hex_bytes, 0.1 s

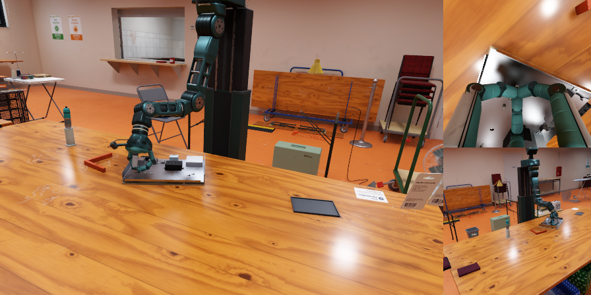R -304 471 996, -5 100 3, 5 -3 100, 0, tips 0 -8 136, 7 4 137, -7 4 136. Base. Camera 494, 2 34 94, 100 -5 0

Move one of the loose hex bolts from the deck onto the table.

8068027828137CF80EFFF800800800800800800800800800800800800
